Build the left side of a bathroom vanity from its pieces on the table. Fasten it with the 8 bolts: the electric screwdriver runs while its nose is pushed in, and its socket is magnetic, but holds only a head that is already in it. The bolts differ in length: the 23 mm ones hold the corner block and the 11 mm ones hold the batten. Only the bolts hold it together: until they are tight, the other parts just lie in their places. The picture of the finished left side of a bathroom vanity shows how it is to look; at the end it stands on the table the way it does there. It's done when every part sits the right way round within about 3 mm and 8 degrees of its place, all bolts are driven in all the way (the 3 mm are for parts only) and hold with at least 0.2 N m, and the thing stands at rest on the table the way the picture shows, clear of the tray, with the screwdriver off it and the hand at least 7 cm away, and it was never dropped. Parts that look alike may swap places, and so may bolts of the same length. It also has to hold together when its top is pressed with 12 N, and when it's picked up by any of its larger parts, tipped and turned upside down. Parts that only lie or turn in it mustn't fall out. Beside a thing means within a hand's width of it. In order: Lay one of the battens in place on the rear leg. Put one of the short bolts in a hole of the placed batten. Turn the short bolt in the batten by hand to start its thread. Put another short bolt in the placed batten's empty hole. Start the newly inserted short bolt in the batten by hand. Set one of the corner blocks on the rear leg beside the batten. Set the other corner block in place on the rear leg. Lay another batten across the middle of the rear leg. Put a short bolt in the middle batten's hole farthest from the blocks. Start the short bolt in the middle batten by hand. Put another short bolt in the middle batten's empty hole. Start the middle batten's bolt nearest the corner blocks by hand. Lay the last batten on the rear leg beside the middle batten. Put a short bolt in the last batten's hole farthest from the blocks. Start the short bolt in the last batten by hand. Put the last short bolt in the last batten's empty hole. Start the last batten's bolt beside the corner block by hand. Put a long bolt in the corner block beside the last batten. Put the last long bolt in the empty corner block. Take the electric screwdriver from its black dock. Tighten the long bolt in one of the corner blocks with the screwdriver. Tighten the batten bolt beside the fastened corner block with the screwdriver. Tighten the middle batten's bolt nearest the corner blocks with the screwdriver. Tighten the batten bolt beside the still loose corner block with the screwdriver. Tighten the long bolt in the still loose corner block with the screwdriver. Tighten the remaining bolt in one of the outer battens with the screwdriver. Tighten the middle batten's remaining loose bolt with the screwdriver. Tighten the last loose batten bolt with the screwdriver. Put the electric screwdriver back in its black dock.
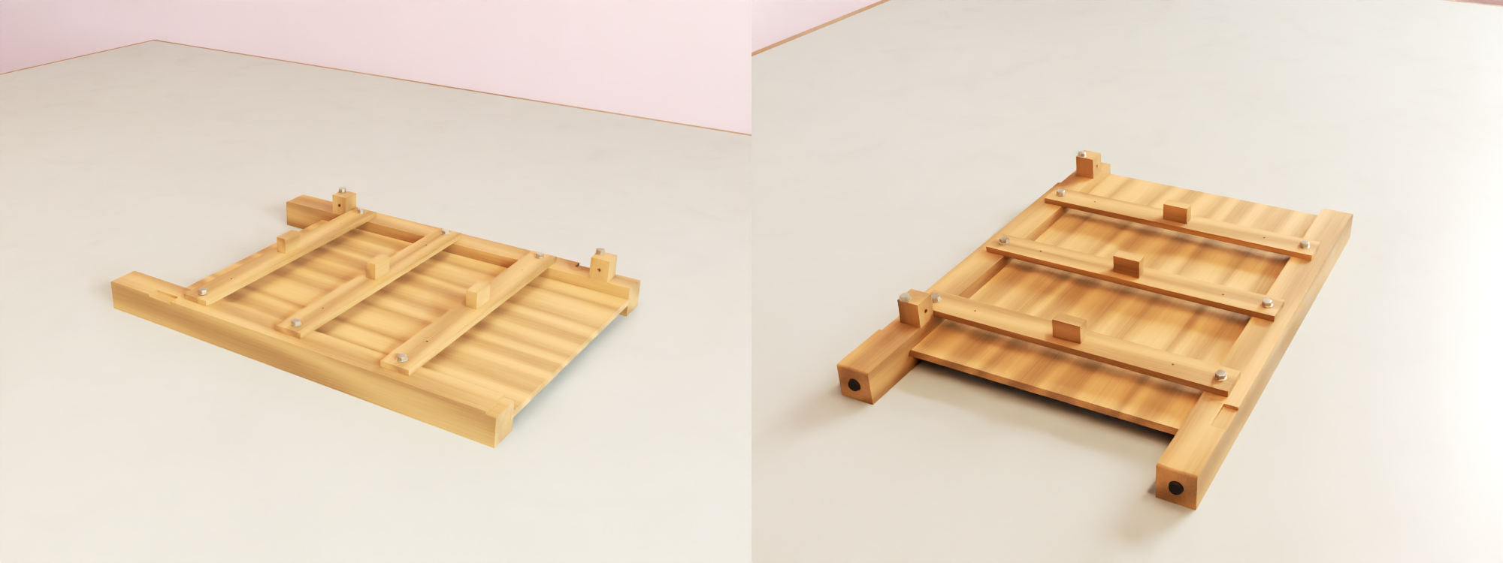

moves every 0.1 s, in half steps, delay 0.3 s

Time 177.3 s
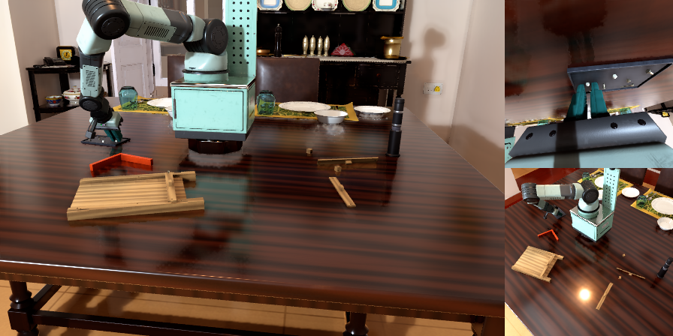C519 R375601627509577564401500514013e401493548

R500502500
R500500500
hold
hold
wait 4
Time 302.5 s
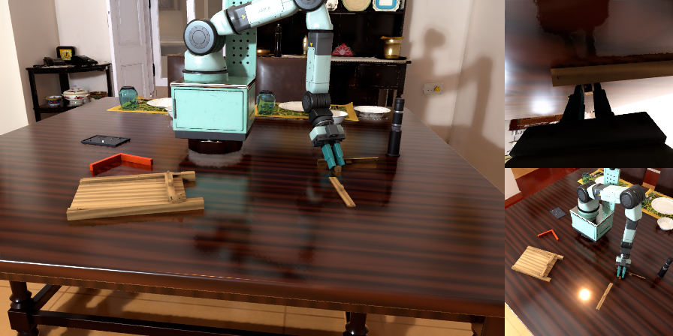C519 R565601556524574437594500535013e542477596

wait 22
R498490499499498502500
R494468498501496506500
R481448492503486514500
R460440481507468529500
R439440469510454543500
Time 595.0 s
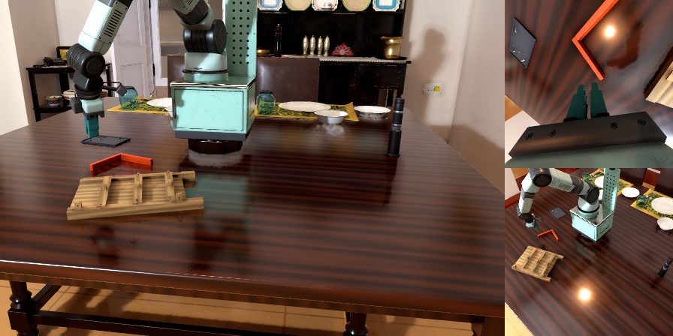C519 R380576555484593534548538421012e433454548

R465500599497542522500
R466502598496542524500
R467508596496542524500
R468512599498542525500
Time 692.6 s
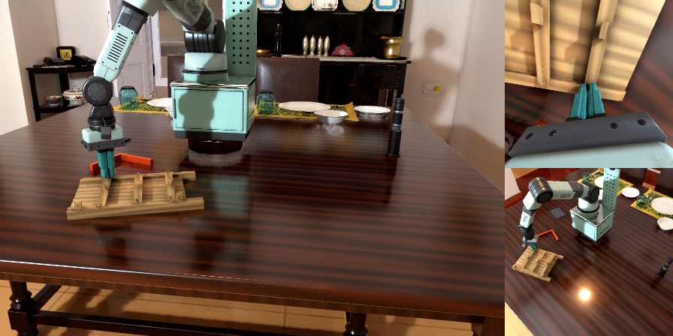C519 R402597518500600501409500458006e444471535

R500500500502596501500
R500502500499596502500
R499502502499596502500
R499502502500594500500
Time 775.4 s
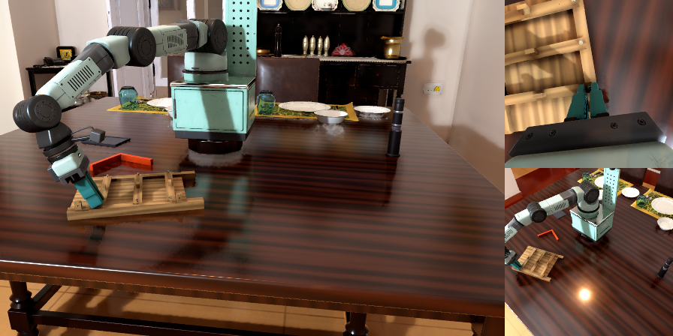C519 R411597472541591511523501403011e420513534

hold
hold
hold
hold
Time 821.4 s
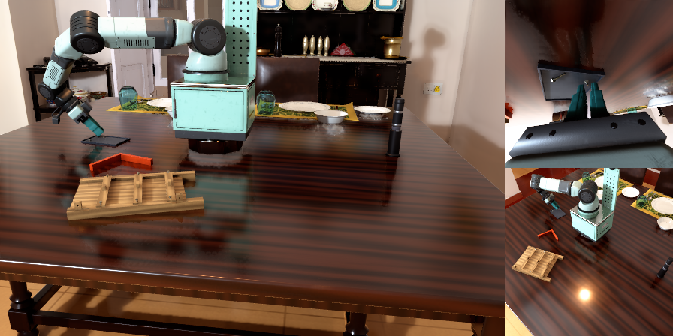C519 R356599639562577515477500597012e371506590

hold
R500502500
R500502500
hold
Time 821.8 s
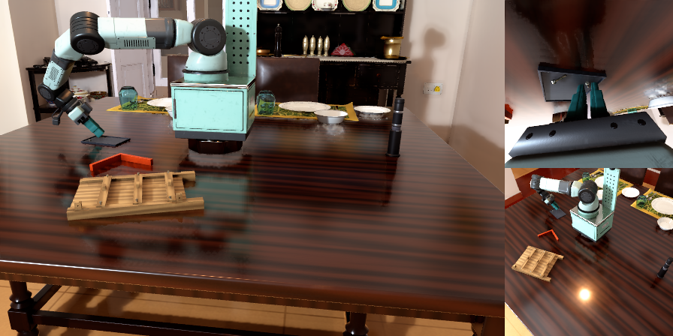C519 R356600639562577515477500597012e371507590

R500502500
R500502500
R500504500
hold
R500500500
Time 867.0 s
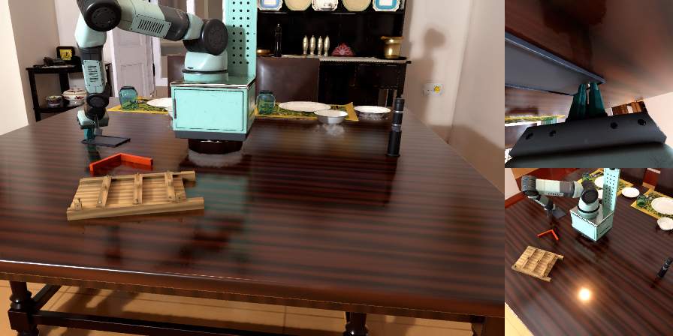C519 R349600628460577551421500438008e394489556

R500502500
R500502500
R500502500
R500504500
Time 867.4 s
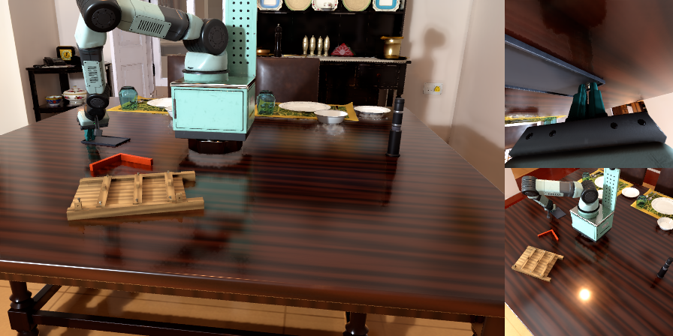C519 R349600628460577551421500438008e394489556

hold
R500502500
R500500500
hold
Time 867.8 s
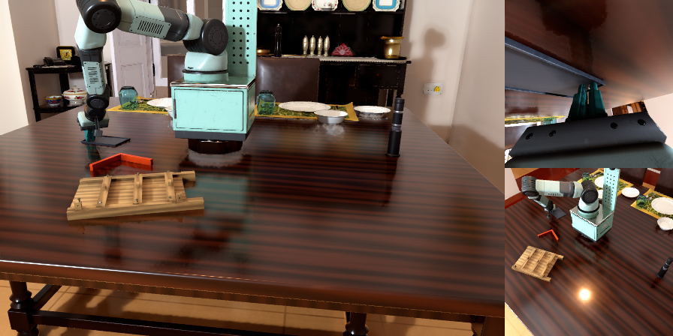C519 R349601628460577551421500438008e394490556

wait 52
R500500500500500500492
hold
hold
R501502498
hold
R501488498501498498500
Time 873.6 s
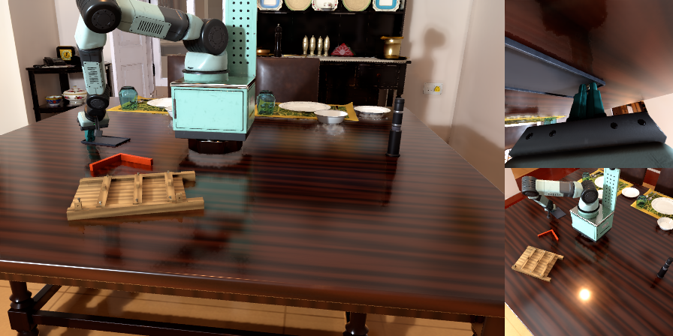C519 R349601628460577551421500438006e394490556

R501466496501496498500
R507448483507482490500
R518440466516462477500
R529442450522446467500
R535450437526438465500
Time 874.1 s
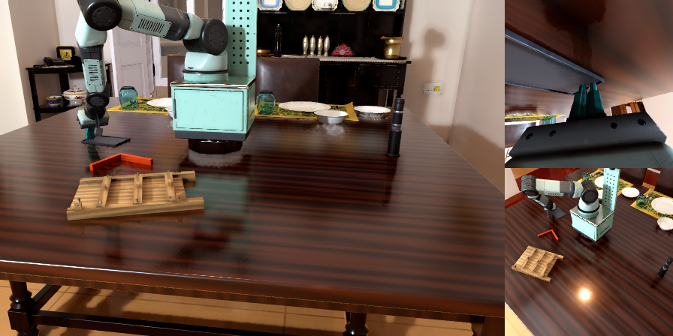C519 R349596627460577550423502436006e397483555

R544460426528438466500
R549468420526442469500
R553474417523446472500
R553476417522450474500
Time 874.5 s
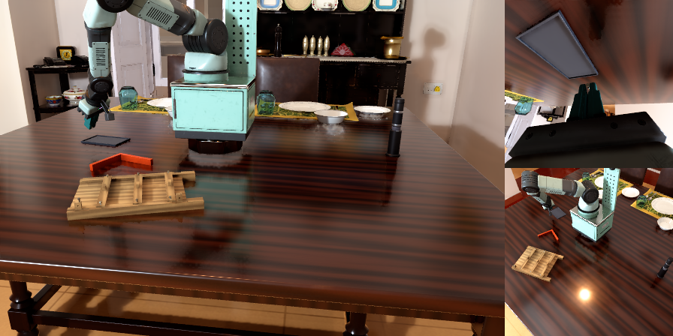C519 R356585615458578547458529414006e413473546

R554476416520454477500
R555480414519456479500
R555484414521456480500
R552484415519458482500
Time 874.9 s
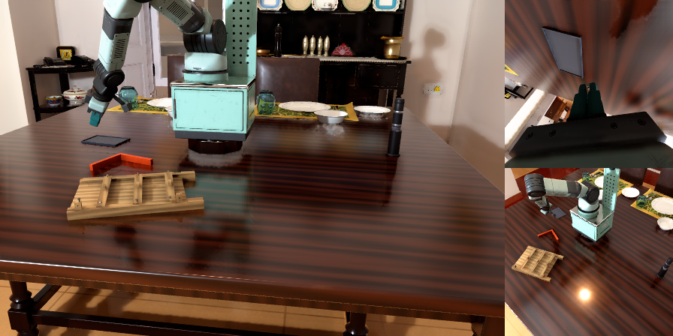C519 R367579597456579543502549413006e435467539

R553486413518462483500
R556488412518464483500
R557488411518462483500
R560486410518462483500
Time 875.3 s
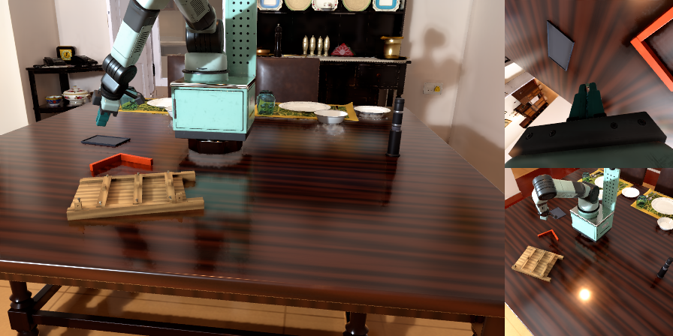C519 R381574576453579540539559430006e455463538

R558488416517464485500
R556492420516466487500e533482515
R556496420518466488500
R560498417518464488500
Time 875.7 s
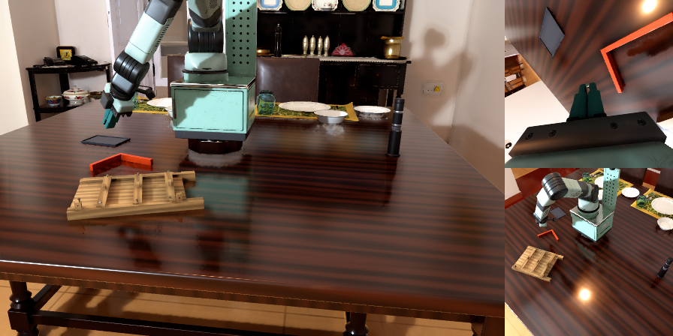C519 R392572560452579538561562450006e468458542

R566496416519464486500
R568494416519464486500
R564496418519464489500
R560502417519464489500
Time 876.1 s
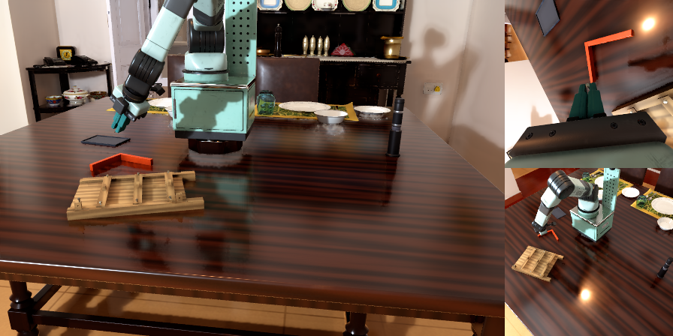C519 R406571542449578536576560476006e474456544

R561504420519464489500
R568504420522462488500
R569504421522462488500
R569506421522462488500
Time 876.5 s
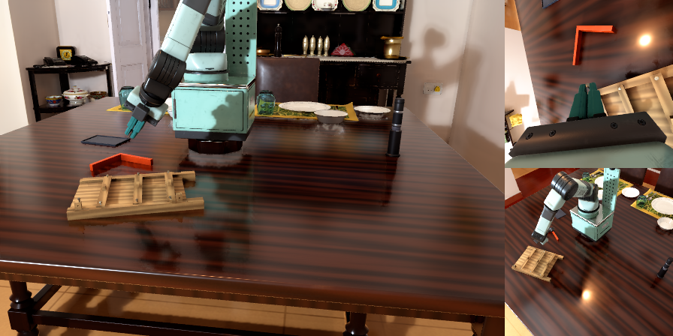C519 R420570524447578533584554507006e477458543

R568510423524460489500
R571512427527458489500
R571516430529454488500
R571520430531450489500
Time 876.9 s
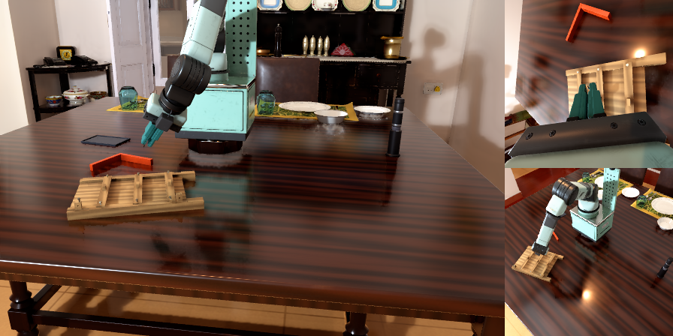C519 R435571507444577531581543540006e480465539

R570530431537446488500
R566538434541442489500
R555546443540444491500
R543552457534454492500
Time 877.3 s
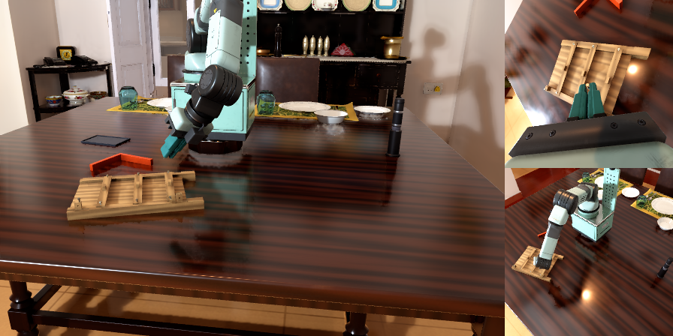C519 R453576490439574527559520578006e483478534

R524552475522470496500
R506546492509486497500
R497530501
R497512501500498500500
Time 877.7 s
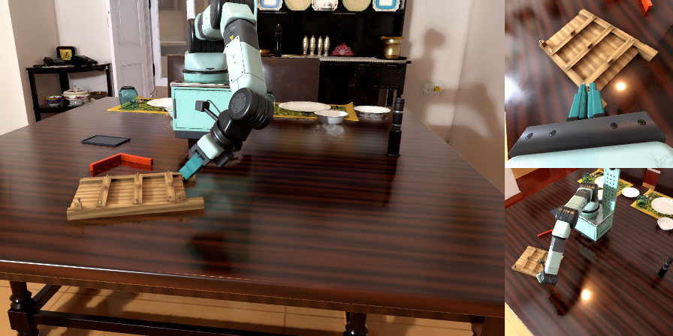C519 R462586481434571525531496595006e486496530

R500502500
hold
hold
hold
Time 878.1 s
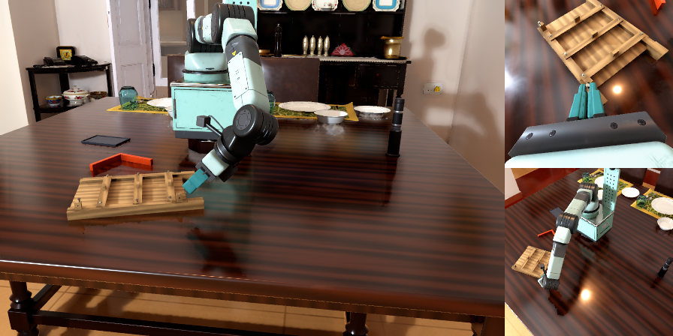C519 R462590481433571524528495596006e486499530

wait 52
R497500501
R494502501
R491502503
R491502503
R491500503
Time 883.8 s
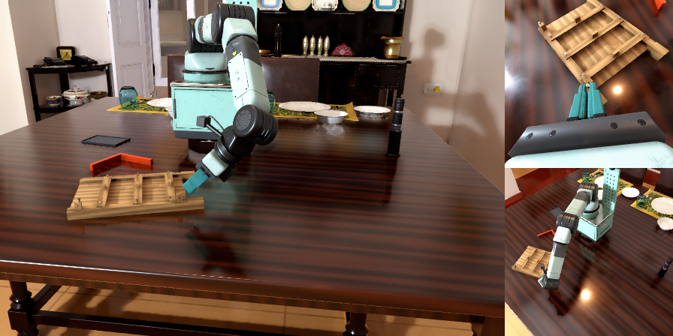C519 R461590481434571524528495596006e486499530

R491500503
R491502503
hold
hold
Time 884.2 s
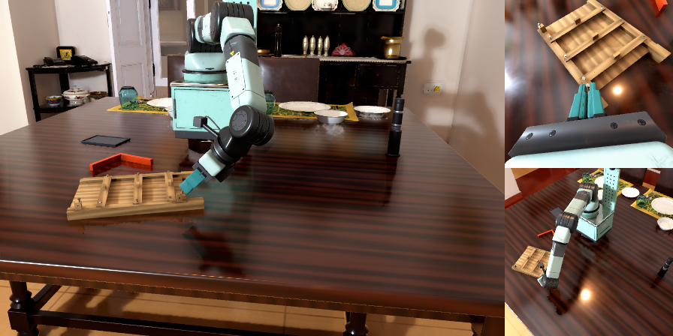C519 R459590482433571524528495596006e485497530

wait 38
R500502500
R500504500
R500504500
R500504500
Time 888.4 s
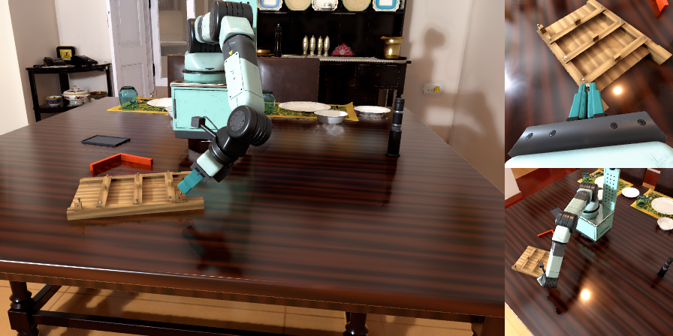C519 R459591482434571524528495596006e485497530

R500504500
R500504500
R500504500
R500504500
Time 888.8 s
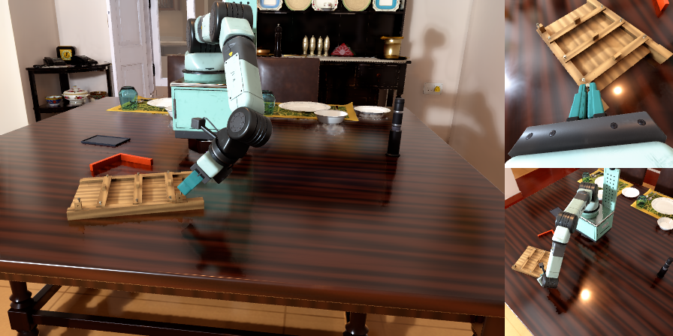C519 R459591482434571524528495596006e485498530

R500504500
R500504500
R500504500
R500504500
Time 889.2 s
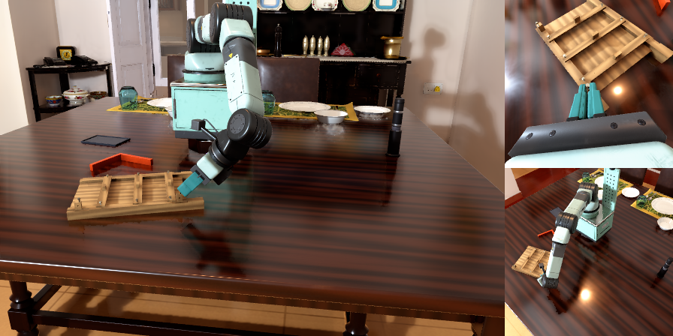C519 R459592482434571524528495596006e485499530

R500504500
R500504500
R500504500
R500504500
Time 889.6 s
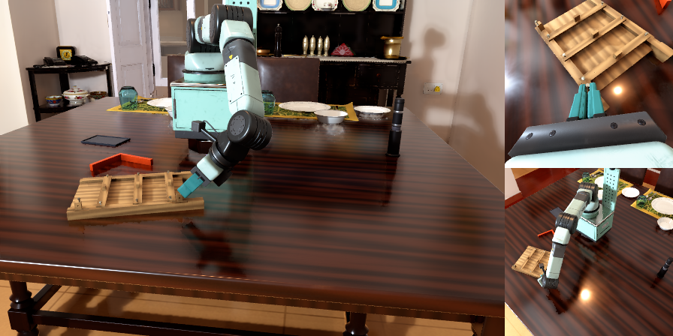C519 R459593482434571524528495596006e485500530

R500504500
R500504500
R500504500
R500504500
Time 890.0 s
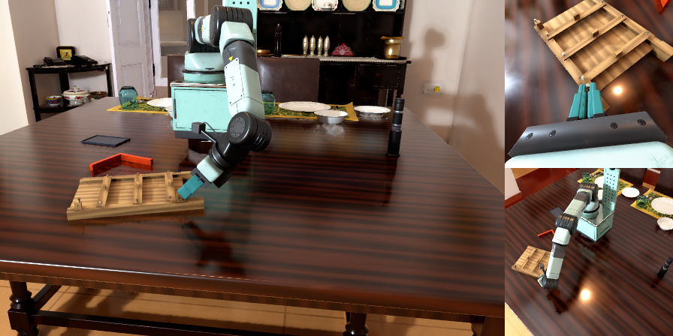C519 R459594482433571524528495596006e485501529

hold
R500504500
hold
R500500500
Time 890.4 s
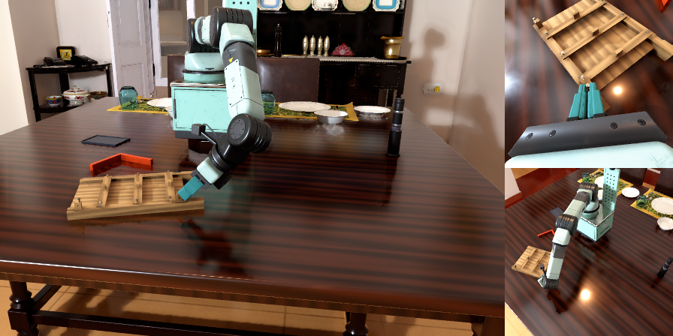C519 R459595482433571524528495596006e485501529

hold
hold
hold
hold
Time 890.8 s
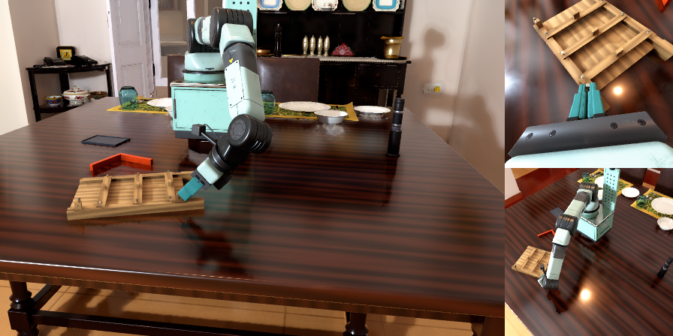C519 R459595482433571524528495596006e485501529

hold
hold
hold
hold
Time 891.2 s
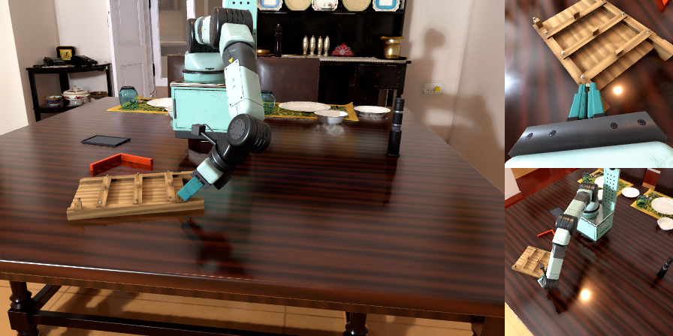C519 R459595482434571524528495596006e485501529

hold
hold
hold
hold
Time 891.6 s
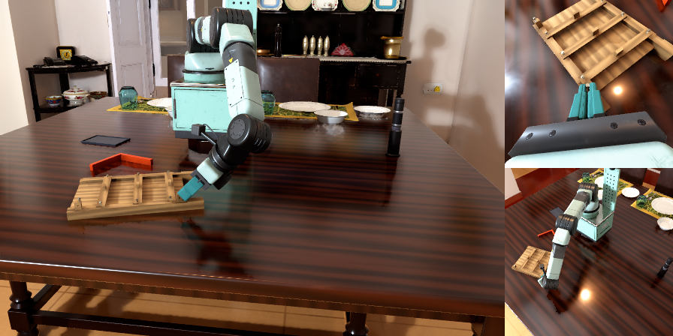C519 R459595482434571524528495596006e485501529

hold
hold
hold
hold
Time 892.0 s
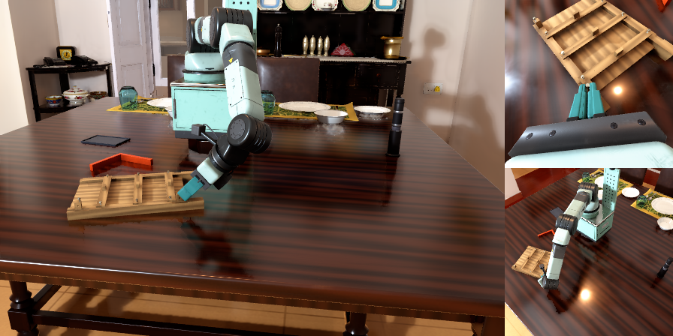C519 R459595482434571524528495596006e485501529

hold
hold
hold
hold
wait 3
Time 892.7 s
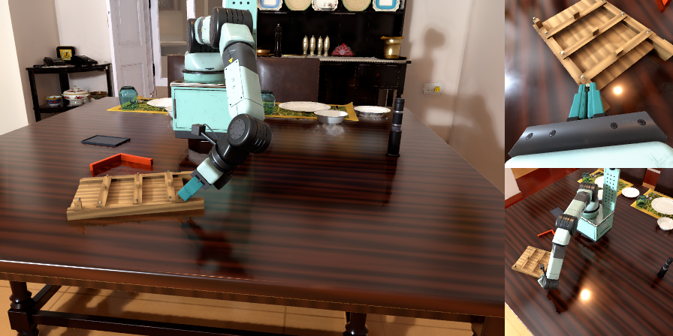C519 R459595482434571524528495596006e485501529

hold
hold
hold
hold
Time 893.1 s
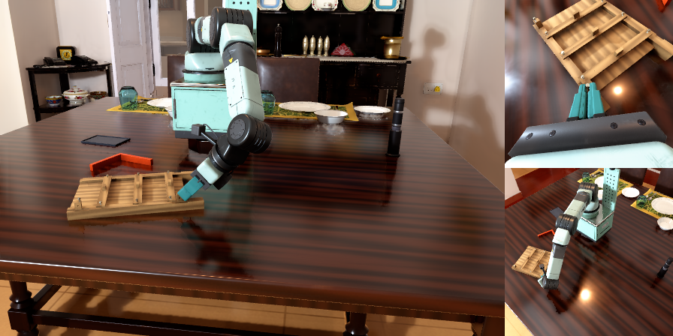C519 R459595482434571524528495596006e485501529

hold
hold
hold
hold
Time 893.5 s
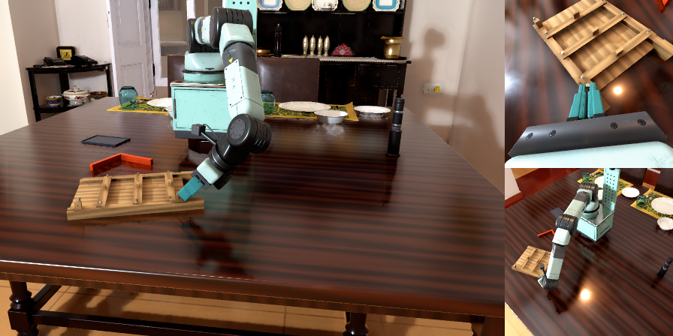C519 R459595482434571524528495596006e485501529

hold
hold
hold
hold
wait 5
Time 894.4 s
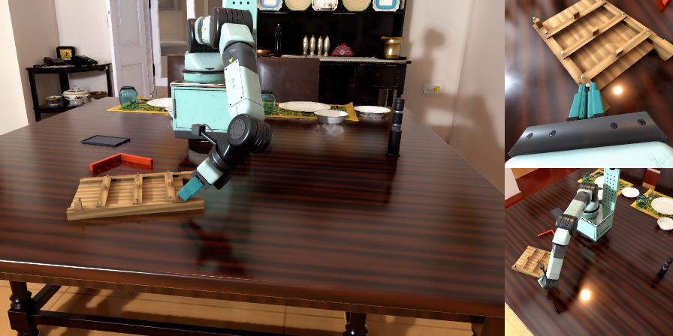C519 R459595482434571524528495596006e485501529

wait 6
R500500500500500500515
R500500500500500500505
hold
hold
hold
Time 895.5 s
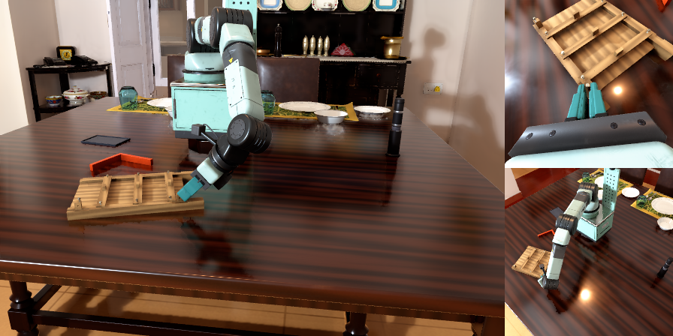C519 R459595482434571524528495596021e485501529

hold
hold
hold
hold
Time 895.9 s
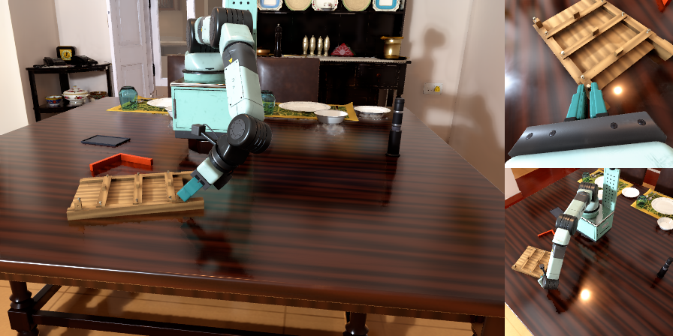C519 R459595482434571524528495596011e485501529

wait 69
R502498501
R513482499
R527460496498502499500
R544444510491510496500
R559440530482518495500
